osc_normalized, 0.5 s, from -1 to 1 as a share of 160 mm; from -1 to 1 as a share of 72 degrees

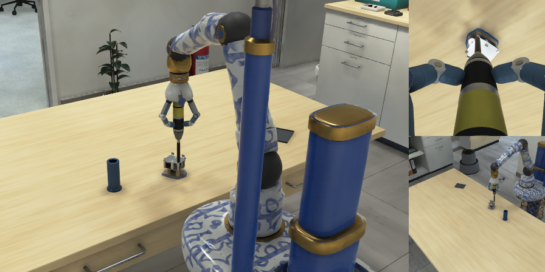R 491 -59 194, 0 -1 -100, 87 50 0, 29, tips 0 -22 132, 23 12 132, -17 9 132. Base. Camera -744 821 884, 70 -56 -43, -61 -79 3

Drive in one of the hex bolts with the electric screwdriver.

[0.005, 0.008, 0.005, 0.001, -0.004, 0.070, 0.80, 0.000, 0.000, 0.000, -0.002, -0.001, 0.006, 0.000, 0.000, 0.000, 0.000, 0.000, 0.000]
